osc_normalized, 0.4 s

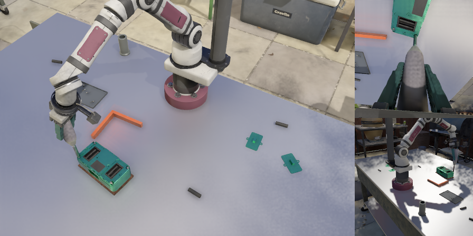R 460 -138 189, 2 -33 -94, 100 6 0, 37. Camera 783 442 936, -54 -34 -77, -52 86 -1

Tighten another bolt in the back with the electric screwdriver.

[0.001, 0.003, -0.026, 0.000, 0.000, 0.000, 0.31]
